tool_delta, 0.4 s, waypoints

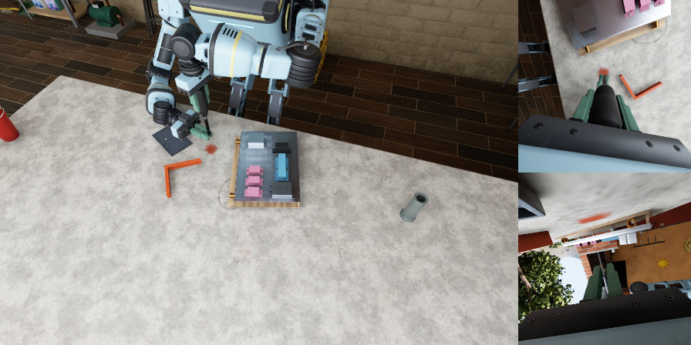R -211 775 739, 86 9 -50, 51 0 86, 10. L -204 624 736, 1 100 0, -55 0 -84, 37. Base. Camera 857, -3 81 59, 100 3 0

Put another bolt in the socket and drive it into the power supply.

R500499487500501500500 L506501488500500500490 B500500500
